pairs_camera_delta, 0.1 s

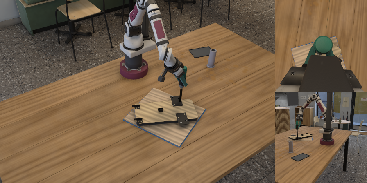R 219 -47 1409, 41 46 79, 58 53 -62, 30. Camera 1045, 0 -76 -65

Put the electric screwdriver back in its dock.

position x=+0 y=+2 z=+2 rotation rx=-0.3 ry=+0.0 rz=+0.1 grip=-29
